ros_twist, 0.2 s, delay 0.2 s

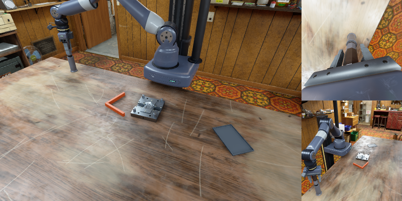R 213 -604 903, 1 -1 -100, -84 -54 0, 54. Base. Camera 984 309 1318, -73 -32 -60, -41 91 2

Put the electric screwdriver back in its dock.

twist: {linear: {x: 0.003, y: 0.002, z: 0.071}, angular: {x: 0.00, y: 0.00, z: 0.00}}
gripper: {position: 0.054}
cmd_vel: {linear: {x: 0.000, y: 0.000}, angular: {z: 0.00}}
